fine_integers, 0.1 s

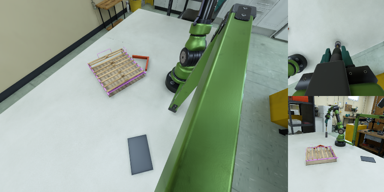R -6 -413 277, 29 -9 -95, -31 -95 0, 34. Camera 12 444 528, 23 -41 -88, -87 -49 0
-624,-41310,27731,30214,-4734,4698,3413

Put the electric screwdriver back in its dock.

-672,-41224,25132,30225,-4743,4676,0
